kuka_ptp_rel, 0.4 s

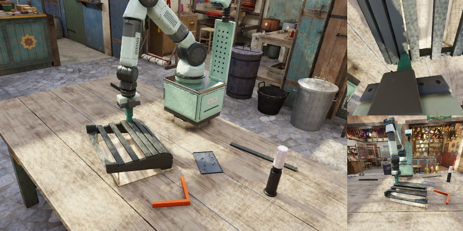R joints 17 39 13 128 -32 16 -50, 365 -65 112, 0 0 -100, 97 -26 0, 0. Camera 998 838 713, -63 -62 -47, -71 70 5

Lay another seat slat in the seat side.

PTP_REL {A1 -0.39, A2 -0.03, A3 -0.06, A4 0.05, A5 0.08, A6 -0.05, A7 0.28}
